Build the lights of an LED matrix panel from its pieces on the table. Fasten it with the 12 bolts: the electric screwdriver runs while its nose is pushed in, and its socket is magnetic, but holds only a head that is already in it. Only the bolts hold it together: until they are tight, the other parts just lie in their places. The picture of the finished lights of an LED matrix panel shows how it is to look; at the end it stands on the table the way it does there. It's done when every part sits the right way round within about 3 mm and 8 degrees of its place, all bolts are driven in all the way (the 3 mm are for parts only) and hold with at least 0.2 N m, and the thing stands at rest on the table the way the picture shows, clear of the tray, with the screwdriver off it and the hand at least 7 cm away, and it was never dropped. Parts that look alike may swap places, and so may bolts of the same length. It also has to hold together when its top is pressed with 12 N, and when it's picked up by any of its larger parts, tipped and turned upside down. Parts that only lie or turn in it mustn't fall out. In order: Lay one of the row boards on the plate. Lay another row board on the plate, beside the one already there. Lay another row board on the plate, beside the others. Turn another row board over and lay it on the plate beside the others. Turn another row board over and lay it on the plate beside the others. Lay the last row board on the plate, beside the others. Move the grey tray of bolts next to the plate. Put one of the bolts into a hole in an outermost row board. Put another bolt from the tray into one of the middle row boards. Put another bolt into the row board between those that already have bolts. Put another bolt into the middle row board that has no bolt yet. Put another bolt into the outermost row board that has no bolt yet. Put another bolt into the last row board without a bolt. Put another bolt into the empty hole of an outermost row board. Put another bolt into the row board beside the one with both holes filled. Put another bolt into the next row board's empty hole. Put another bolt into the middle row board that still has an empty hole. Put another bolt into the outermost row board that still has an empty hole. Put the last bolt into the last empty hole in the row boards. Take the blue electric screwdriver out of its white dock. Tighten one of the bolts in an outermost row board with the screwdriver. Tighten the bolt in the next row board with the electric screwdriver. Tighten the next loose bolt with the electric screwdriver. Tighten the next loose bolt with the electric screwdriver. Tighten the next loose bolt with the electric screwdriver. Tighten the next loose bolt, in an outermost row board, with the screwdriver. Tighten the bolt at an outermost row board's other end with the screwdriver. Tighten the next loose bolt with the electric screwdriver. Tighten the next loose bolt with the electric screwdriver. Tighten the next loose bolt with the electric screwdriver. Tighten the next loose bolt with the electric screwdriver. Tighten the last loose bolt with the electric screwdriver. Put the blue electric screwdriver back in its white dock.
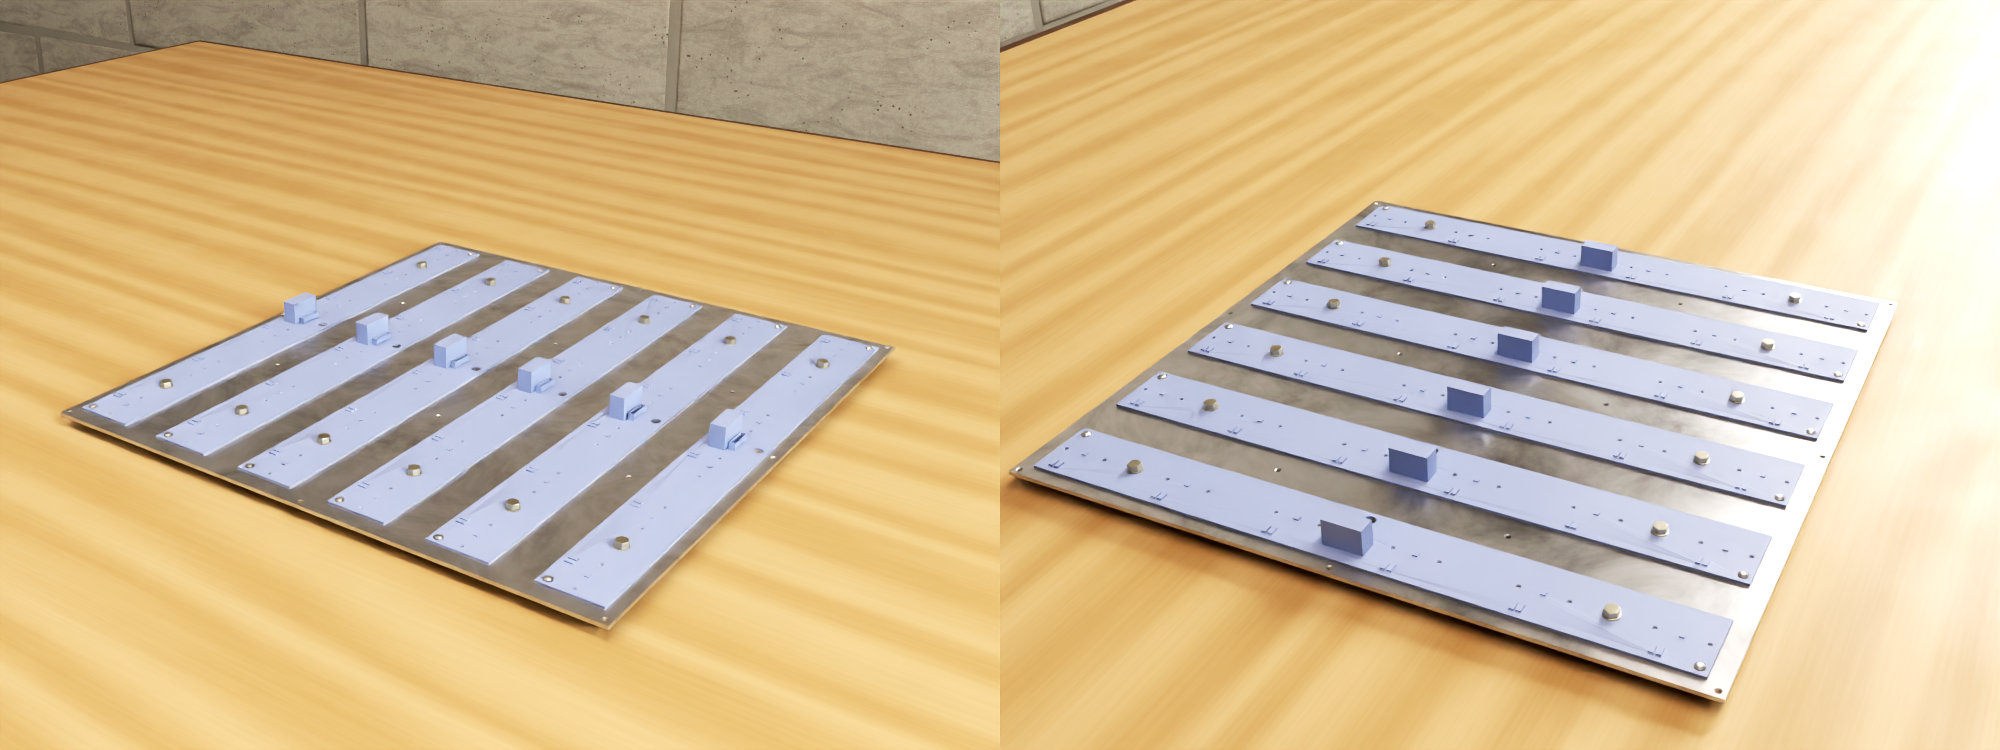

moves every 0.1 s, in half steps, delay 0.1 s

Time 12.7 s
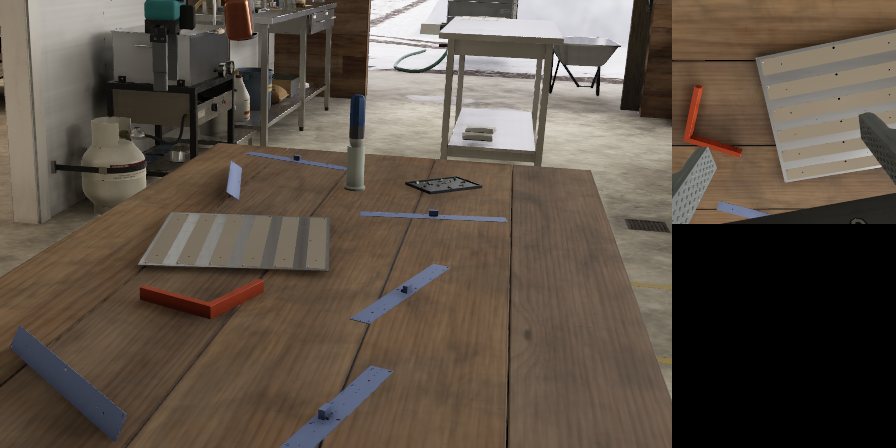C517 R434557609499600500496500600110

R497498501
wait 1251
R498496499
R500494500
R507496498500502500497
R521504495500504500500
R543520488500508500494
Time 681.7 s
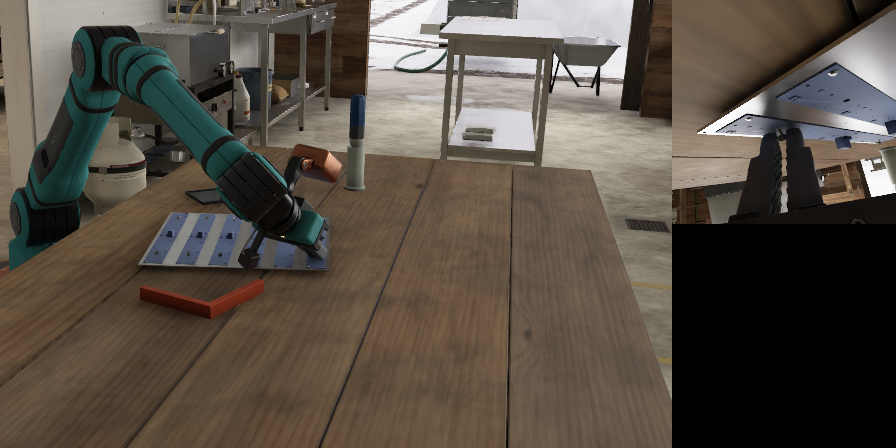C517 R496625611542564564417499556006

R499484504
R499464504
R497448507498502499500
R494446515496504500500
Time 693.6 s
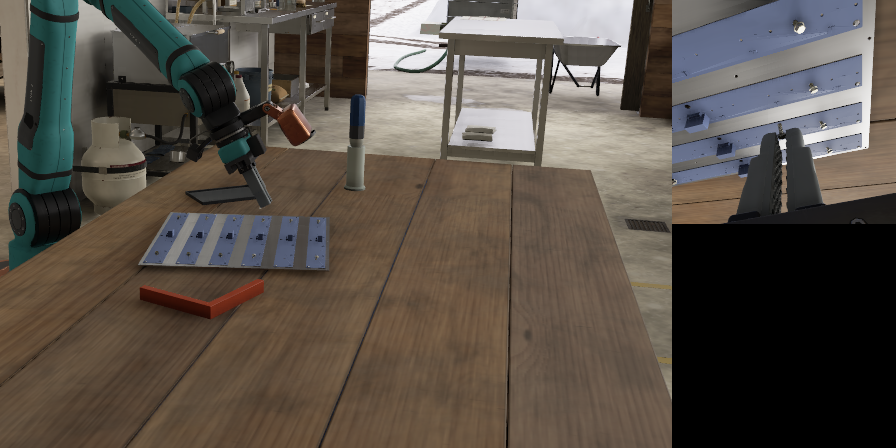C517 R471617655547588493507504600006

R538492365501500468500
R538492363499500468500
R539494365500500466500
R538494369499500468500
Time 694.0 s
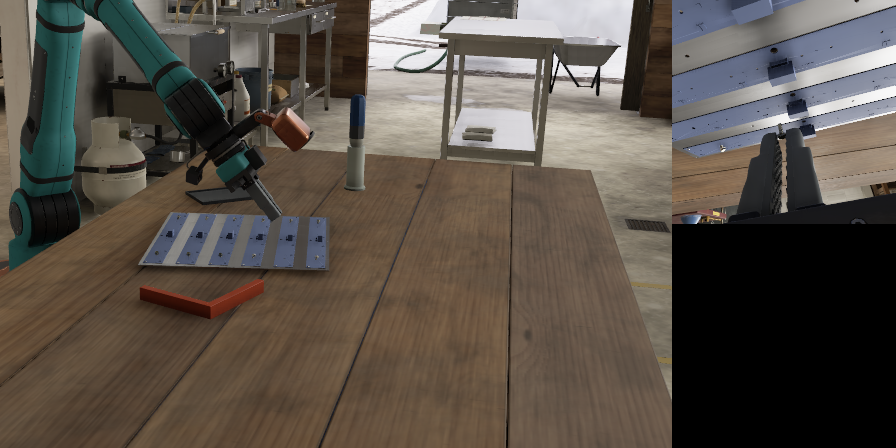C517 R478616630563577494508501600006

R534502387500500472500
R527510410500500477500
R517522442
R509530469499500491500
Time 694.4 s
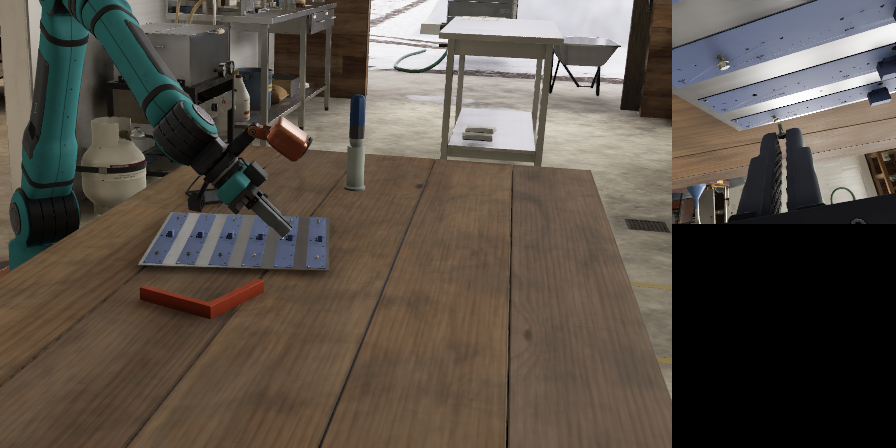C517 R484617612574567495508499600006

R502528488500500496500
R499522497
hold
hold
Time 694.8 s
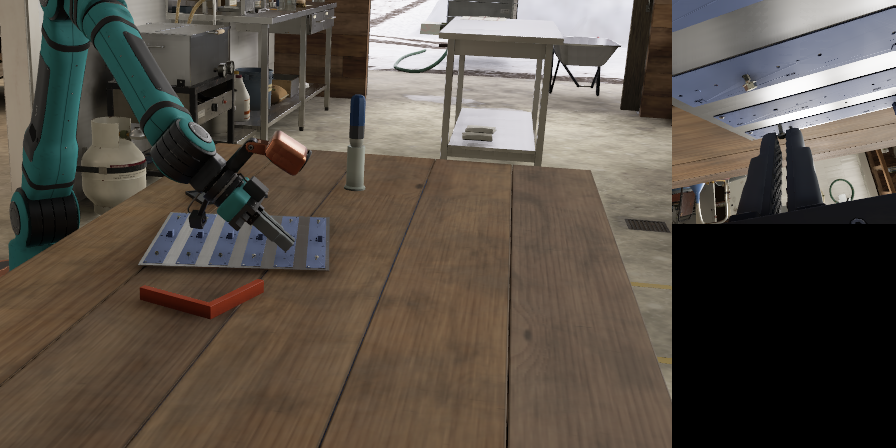C517 R485622609576565495508499600006

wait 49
R497498501
hold
R497500503499500497500
R497502503500500494500
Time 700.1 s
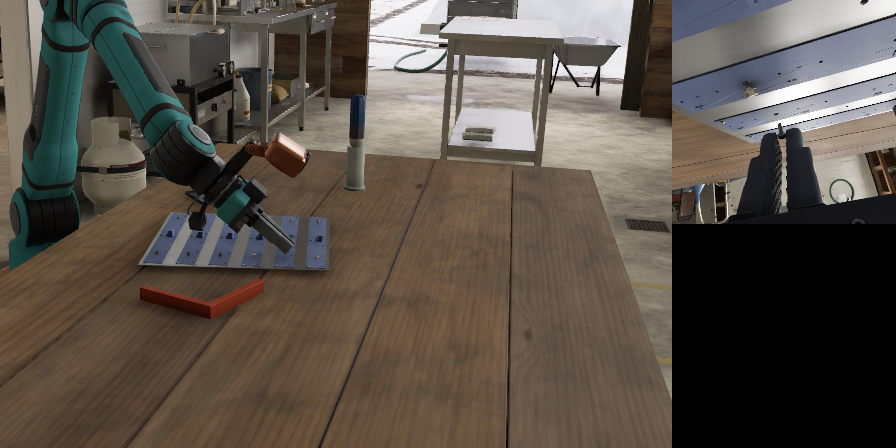C517 R484623609576565495508499600006

R497504501499500491500
R496504500
R496504500498500493500
hold
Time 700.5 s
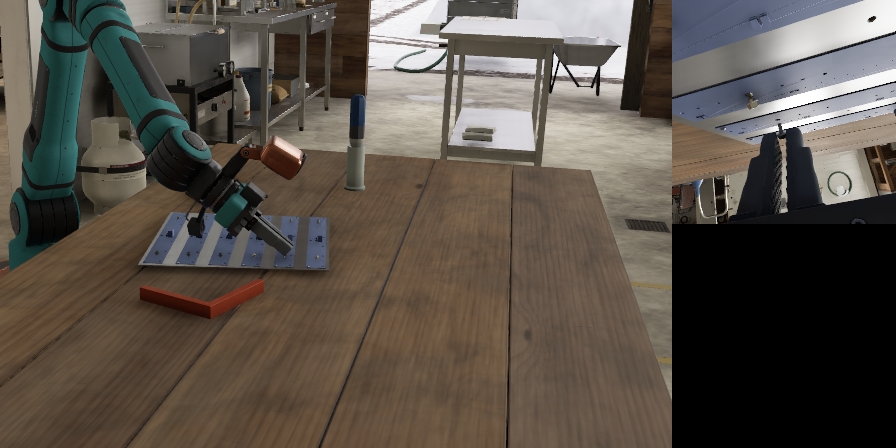C517 R484624609578562495508499600006

R497500503
R497500503500500500500
hold
R499500504
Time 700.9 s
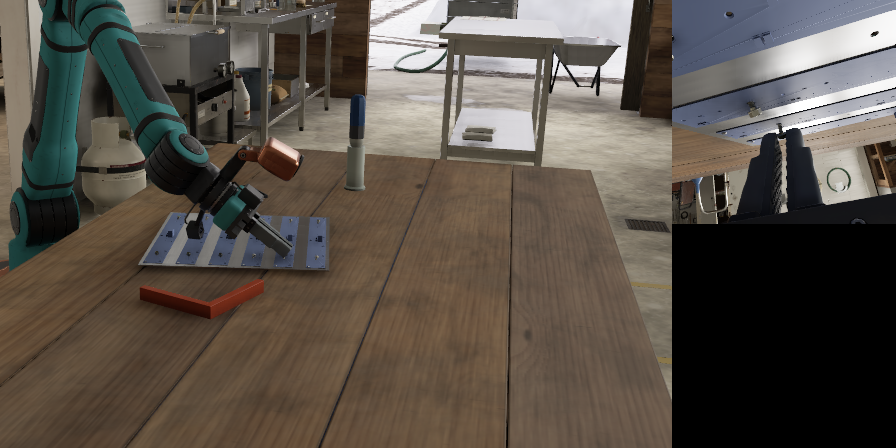C517 R484624609579561494508500600006

hold
R501500503
hold
hold
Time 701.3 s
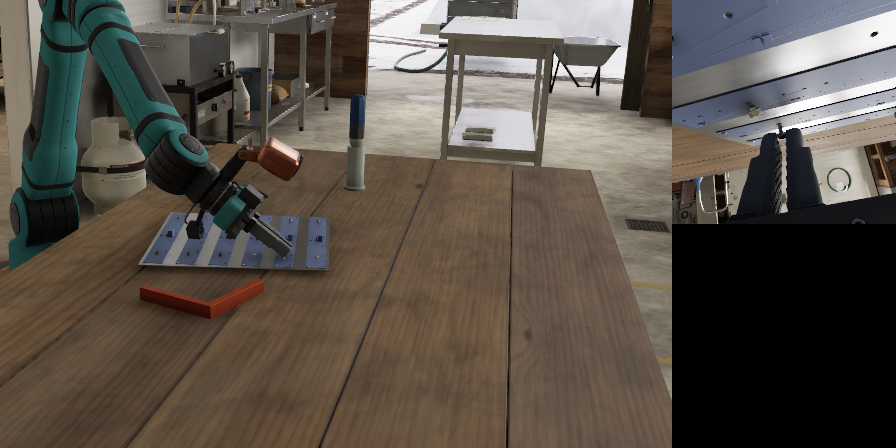C517 R484624609579561494508500600006

R501502503
hold
hold
hold
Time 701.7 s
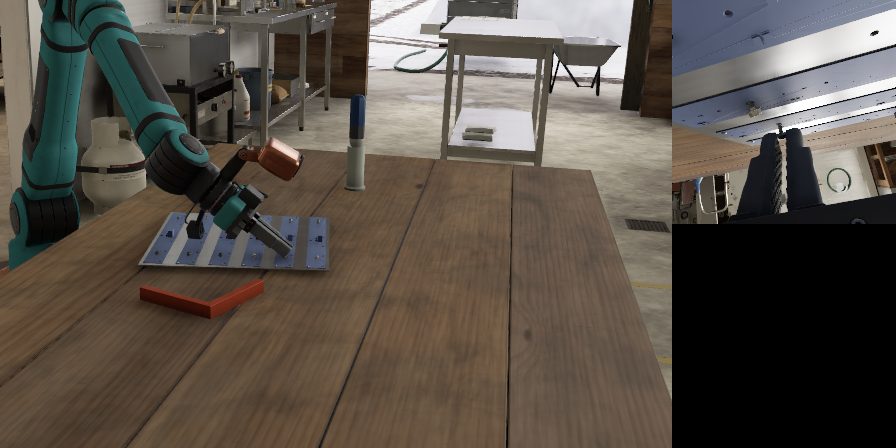C517 R484624609579561494508500600006

R499502502
hold
hold
hold
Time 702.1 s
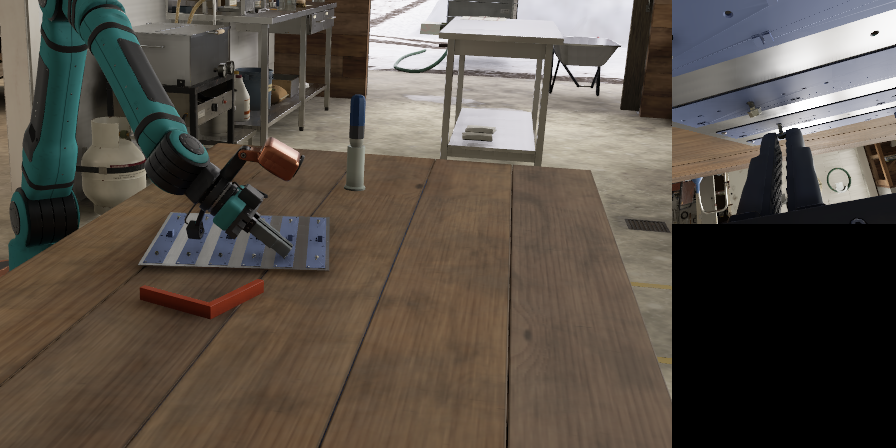C517 R484624609579561494508500600006

hold
hold
hold
hold
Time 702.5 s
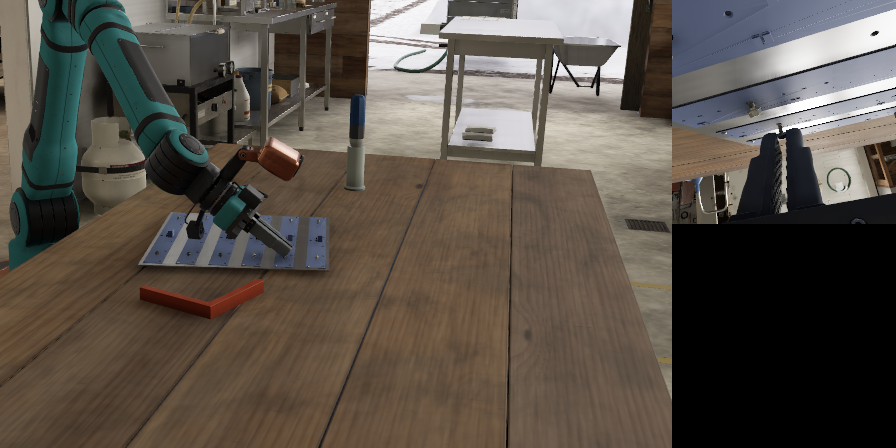C517 R484624609579561494508500600006

hold
hold
hold
hold
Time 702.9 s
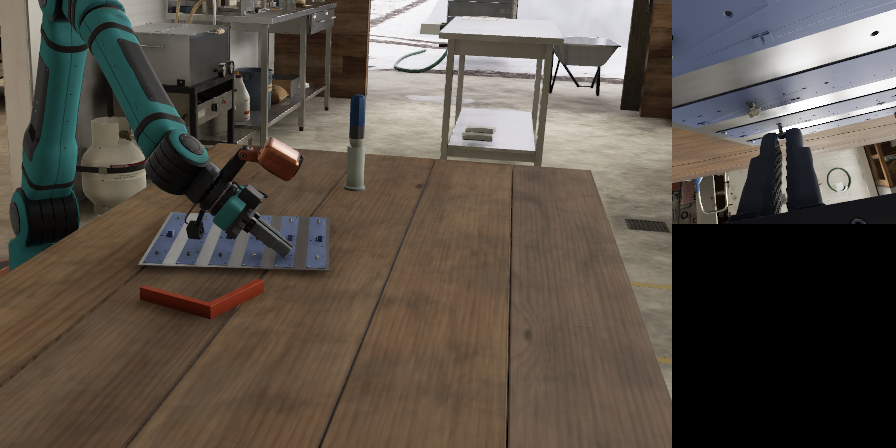C517 R484624609579561494508499600006

hold
hold
hold
hold
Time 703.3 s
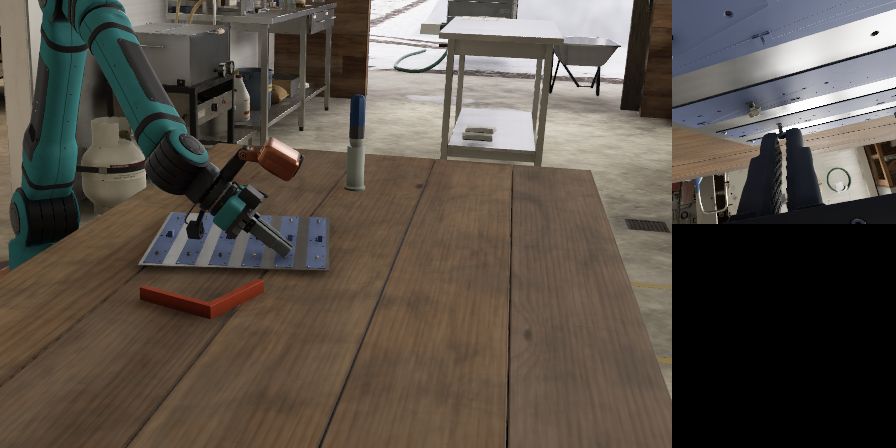C517 R484624609579561494508499600006

R502500501
hold
hold
R499500502
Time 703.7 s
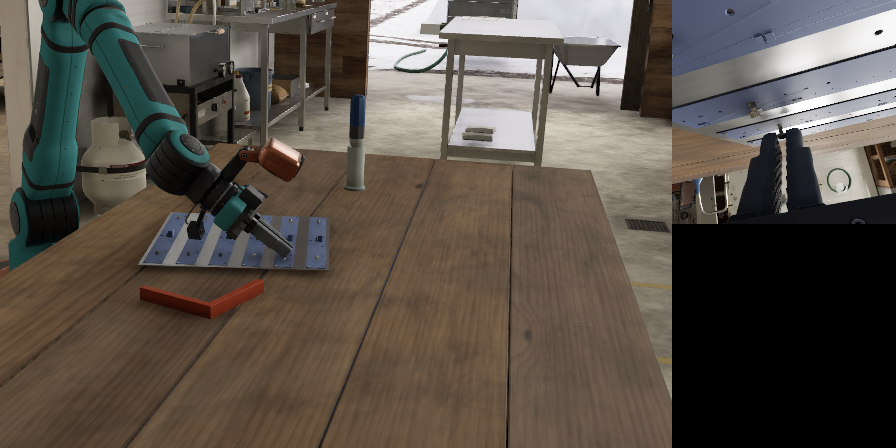C517 R484625609579561494508499600006

hold
hold
hold
hold
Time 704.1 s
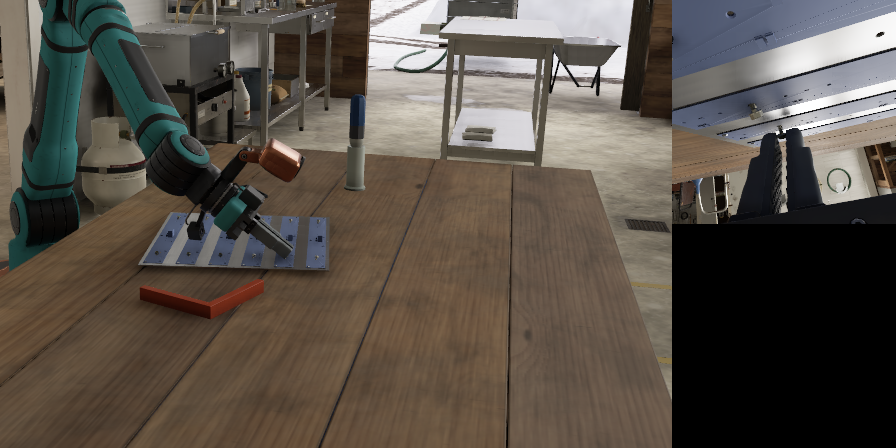C517 R484625609579561494508500600006

hold
hold
hold
R499500502
